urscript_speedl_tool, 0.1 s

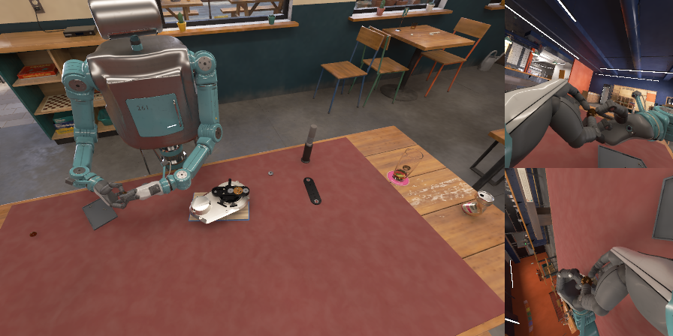R -477 709 562, 94 -34 -5, 27 82 -51, 7, tips 17 32 106, 18 63 107, 7 45 63. L -485 714 557, -96 29 -4, 12 50 86, 7, tips 17 -31 106, 18 -62 107, 7 -44 64. Base. Camera 850, 0 71 70, 100 -1 0

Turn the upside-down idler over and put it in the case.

speedl(in_tool([0.000, 0.000, 0.000, 0.00, 0.00, 0.00]), a=5) # right
rq_move(255) # right
set_thumb([0.000, 0.000, 0.000]) # right
set_index([0.000, 0.000, 0.000]) # right
set_middle([0.000, 0.000, 0.000]) # right
speedl(in_tool([0.000, 0.000, 0.000, 0.00, 0.00, 0.00]), a=5) # left
rq_move(255) # left
set_thumb([0.000, 0.000, 0.000]) # left
set_index([0.000, 0.000, 0.000]) # left
set_middle([0.000, -0.013, -0.005]) # left
set_base([0.000, 0.000, 0.00])
